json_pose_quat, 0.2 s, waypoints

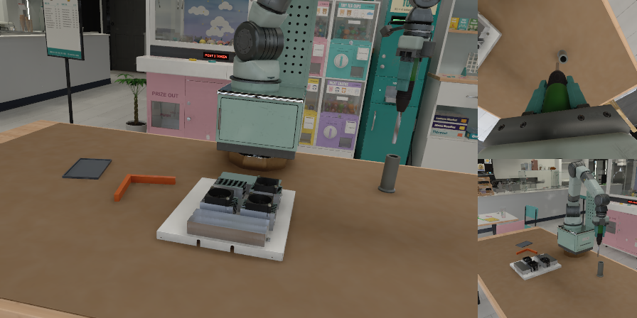R 124 385 305, 0 -1 -100, -85 53 -1, 37. Camera 1210 152 428, -93 -17 -33, -20 98 7
{"arm": {"position": [0.124, 0.385, 0.305], "rotation": [0.001, -0.487, 0.873, -0.003], "gripper": 0.037}}

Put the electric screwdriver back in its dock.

{"arm": {"position": [0.105, 0.395, 0.294], "rotation": [0.001, -0.510, 0.860, -0.003], "gripper": 0.001}}
